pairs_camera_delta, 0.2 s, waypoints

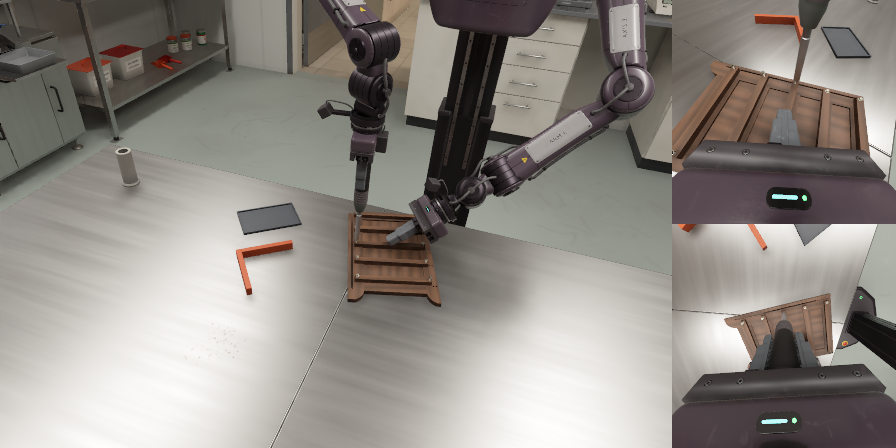R 55 -97 1019, -5 79 61, 17 -59 79, 31. L 133 36 1116, -84 51 20, -18 -60 78, 0. Base. Camera 1490, 4 -80 -60

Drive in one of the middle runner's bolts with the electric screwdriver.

R: position x=-1 y=+5 z=+3 rotation rx=+0.0 ry=+0.1 rz=-0.2 grip=-31 | L: position x=+4 y=+9 z=+9 rotation rx=+0.4 ry=+1.1 rz=-1.5 | base forward=+0 left=+0 turn_left=+0.0
